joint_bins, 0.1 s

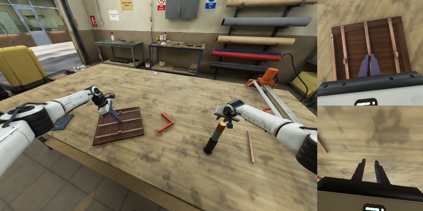R joints 76 21 -96 37 -114 47 -133, 750 -312 802, 52 -16 -84, 30 95 1, 34. L joints 72 40 -83 35 -73 70 -76, 612 392 793, 15 -32 -93, -90 -44 0, 7. Torso joints 361. Base. Camera 153 17 1342, 77 15 -62, 20 -98 0

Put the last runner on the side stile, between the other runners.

128 128 128 128 128 128 128 67 128 128 128 128 128 128 128 0 128 128 128 128
